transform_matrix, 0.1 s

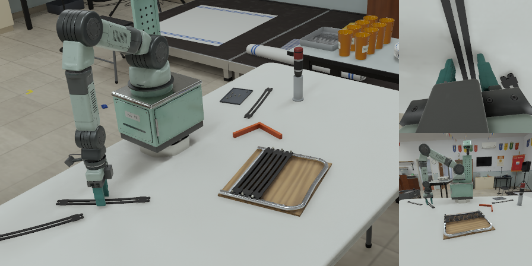R 102 -381 17, 0 0 -100, 63 -78 0, 42. Camera 1361 -1194 1006, -62 63 -47, 74 67 -8
matrix: 0.775 0.632 -0.002 0.102 0.632 -0.775 0.002 -0.381 0.000 -0.003 -1.000 0.017; gripper: 0.042

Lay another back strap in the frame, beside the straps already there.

matrix: 0.775 0.632 -0.002 0.102 0.632 -0.775 0.002 -0.381 0.000 -0.003 -1.000 0.015
